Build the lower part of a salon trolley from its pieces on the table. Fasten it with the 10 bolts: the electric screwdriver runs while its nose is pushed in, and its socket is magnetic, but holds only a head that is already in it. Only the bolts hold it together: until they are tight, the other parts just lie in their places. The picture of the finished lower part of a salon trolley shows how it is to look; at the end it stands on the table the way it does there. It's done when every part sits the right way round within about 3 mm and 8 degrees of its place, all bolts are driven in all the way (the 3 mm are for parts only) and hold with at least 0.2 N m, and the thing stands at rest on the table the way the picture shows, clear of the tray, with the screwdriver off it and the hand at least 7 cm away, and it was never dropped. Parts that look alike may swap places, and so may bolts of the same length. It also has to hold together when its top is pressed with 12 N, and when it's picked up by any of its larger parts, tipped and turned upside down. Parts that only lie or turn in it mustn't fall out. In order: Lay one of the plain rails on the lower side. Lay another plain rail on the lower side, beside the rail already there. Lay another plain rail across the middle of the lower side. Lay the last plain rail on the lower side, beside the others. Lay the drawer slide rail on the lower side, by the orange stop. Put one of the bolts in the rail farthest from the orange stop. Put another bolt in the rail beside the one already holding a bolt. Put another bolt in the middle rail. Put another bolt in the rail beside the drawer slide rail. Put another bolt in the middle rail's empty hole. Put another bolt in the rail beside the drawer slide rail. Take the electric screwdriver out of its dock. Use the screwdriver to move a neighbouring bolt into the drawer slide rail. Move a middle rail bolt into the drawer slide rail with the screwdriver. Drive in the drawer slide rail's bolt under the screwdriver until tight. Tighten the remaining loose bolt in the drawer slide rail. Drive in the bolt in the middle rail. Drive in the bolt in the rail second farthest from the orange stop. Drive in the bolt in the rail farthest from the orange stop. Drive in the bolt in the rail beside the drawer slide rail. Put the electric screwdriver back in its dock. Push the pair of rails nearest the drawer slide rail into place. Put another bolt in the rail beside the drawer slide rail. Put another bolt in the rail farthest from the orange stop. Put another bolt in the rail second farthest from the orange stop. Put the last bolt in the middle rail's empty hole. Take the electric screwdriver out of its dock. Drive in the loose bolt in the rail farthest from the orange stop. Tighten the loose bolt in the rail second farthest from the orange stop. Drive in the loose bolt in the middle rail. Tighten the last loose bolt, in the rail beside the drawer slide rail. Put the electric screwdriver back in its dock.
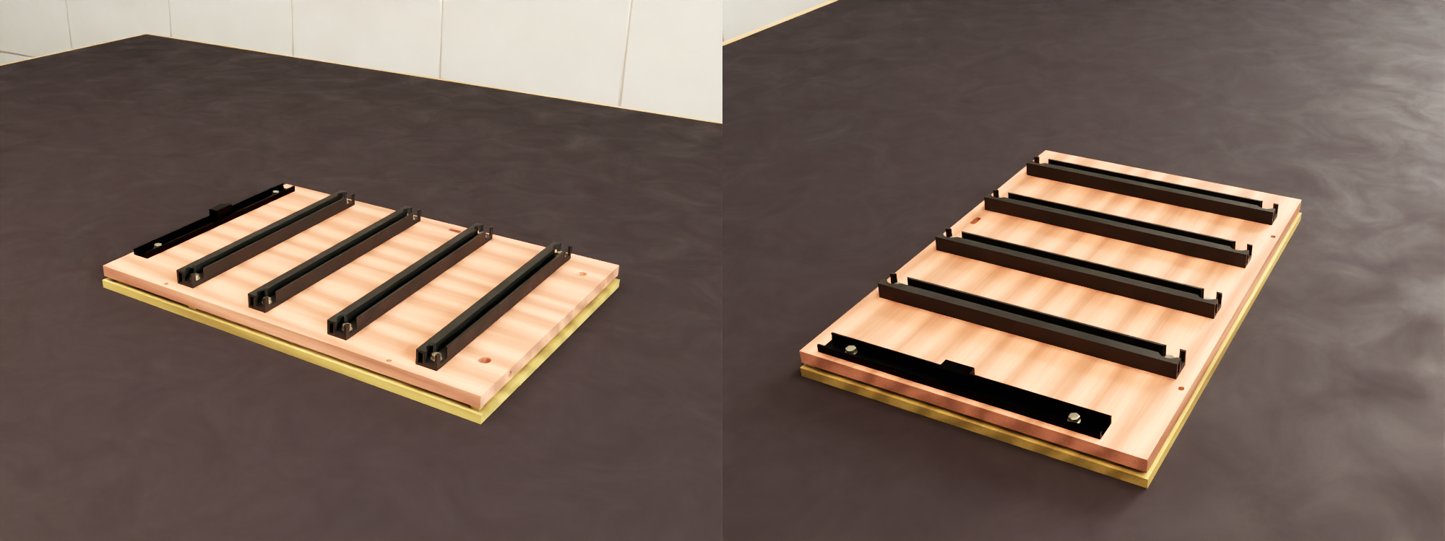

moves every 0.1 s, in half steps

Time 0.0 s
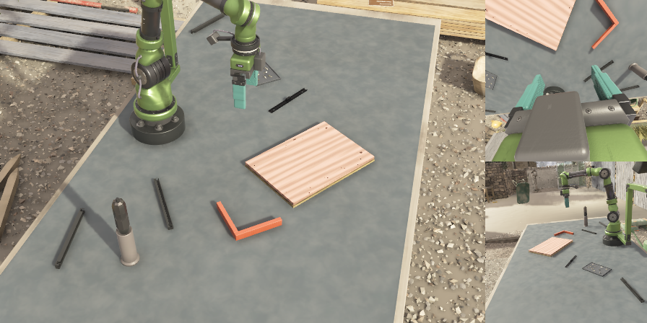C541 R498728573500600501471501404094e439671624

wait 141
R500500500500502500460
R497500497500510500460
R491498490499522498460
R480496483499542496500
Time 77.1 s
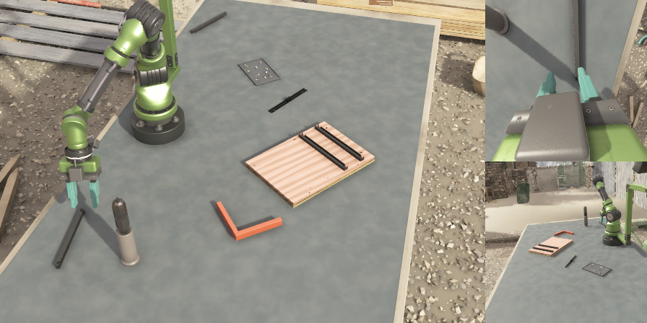C541 R390789534499594467400501506046e437683590

R469530489496520501500e510532459
R488524495498508501500
R500514500
R503506501e505504496
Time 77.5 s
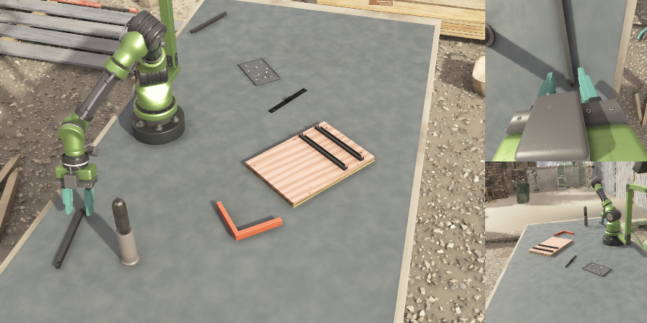C541 R388793534496594466401501512046e438687584

hold
hold
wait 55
R500500500500500500483
R499502503508500500500
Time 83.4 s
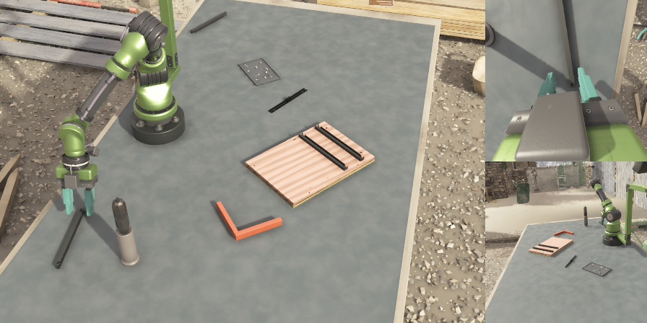C541 R388793534496594466401500512046e439688584

R498504507518500497500
R495508512528500496500
R495512516538500495500
R493516519539500496500
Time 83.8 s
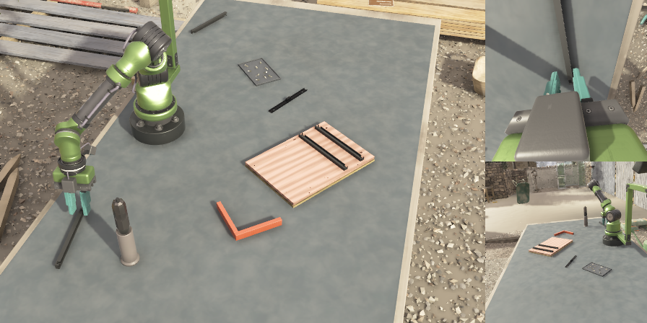C541 R387795536499599485401501512029e441693578

R495518516530500497500
R497520509518500499500
R499518503
R500514500
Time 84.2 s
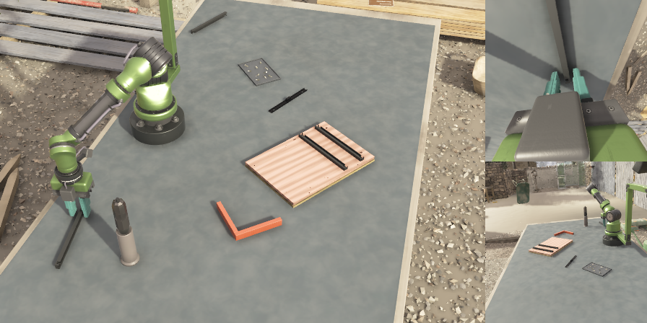C541 R386799538500600500401500512029e441699573

R499510498500500500472
hold
R500502500
hold
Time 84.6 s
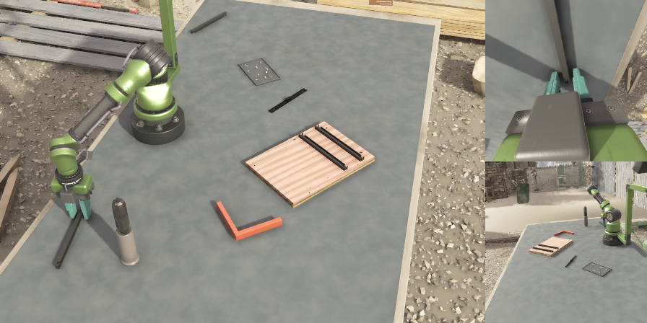C541 R386800538500600501401500512025e441700572

hold
hold
hold
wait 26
R500492500
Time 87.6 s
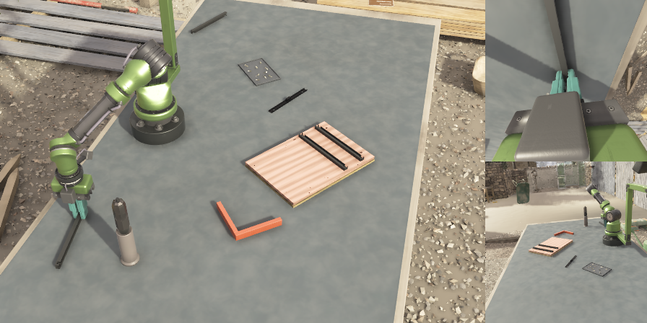C541 R386800538500600500401500512010e441700572

R502482499
R503466501
R506452505499500498500
R523450514498496494500e512468532
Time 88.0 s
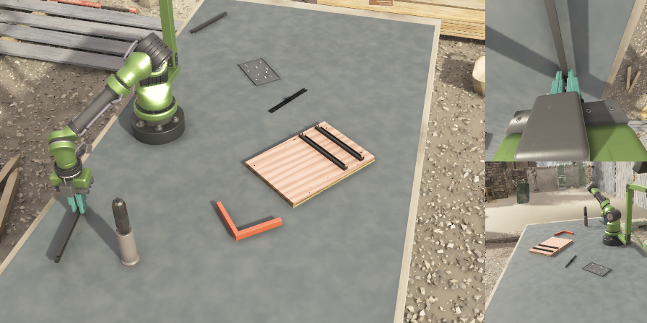C541 R387795538500600500401500512010e442696576

R547458523499492490500
R572470536500488485500
R588478546501486483500
R596482554500486481500
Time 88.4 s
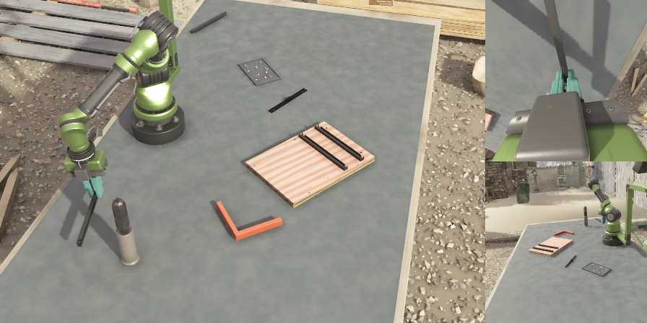C541 R401786546510599500401510504010e446687587

R599482555500484481500
R598482553500484479500
R598482552502484479500
R600484553504484480500e493470567
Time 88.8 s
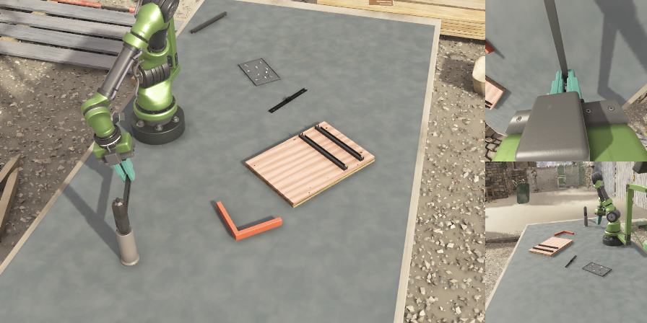C541 R421782557524597501403524493010e445677603

R602488552504484480500
R601494555504484480500
R599498555504484480500
R601500555504484480500
